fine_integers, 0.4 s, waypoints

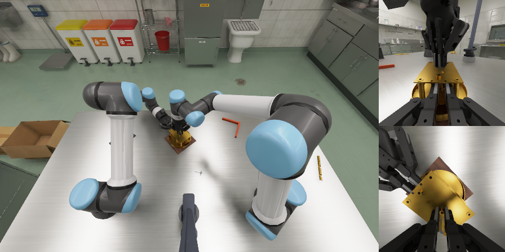R 427 47 111, -1 0 -100, -11 -99 0, 9. L 483 100 69, -77 -63 -5, -63 78 0, 11. Camera -86 -1 856, 60 -1 -80, -2 -100 0
42697,4740,11124,31343,-1696,-156,899,48343,10032,6886,5537,-15473,5218,1098

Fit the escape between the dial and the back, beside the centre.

42660,4692,10928,31332,-1695,-174,0,47875,9793,6803,5534,-15463,5218,1100
